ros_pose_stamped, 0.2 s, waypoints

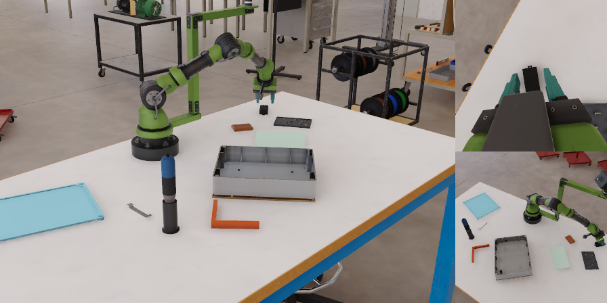R -18 613 58, -37 46 -81, 78 63 0, 52. Camera 1523 -1155 803, -65 65 -39, 71 71 0
pose: {position: {x: -0.0182, y: 0.6134, z: 0.0579}, orientation: {x: -0.410, y: -0.859, z: -0.133, w: 0.277}}
gripper: {position: 0.0517}

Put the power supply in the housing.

pose: {position: {x: -0.0199, y: 0.6123, z: 0.0468}, orientation: {x: -0.410, y: -0.859, z: -0.133, w: 0.277}}
